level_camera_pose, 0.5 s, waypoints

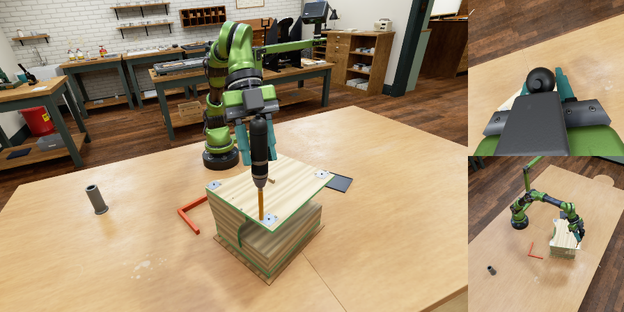R 26 230 387, 12 85 -51, -98 0 -22, 36. Camera 1350, -4 50 86, 100 9 0
R506557347512585449402500478036

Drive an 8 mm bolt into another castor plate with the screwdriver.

R506557347513585448402501478026
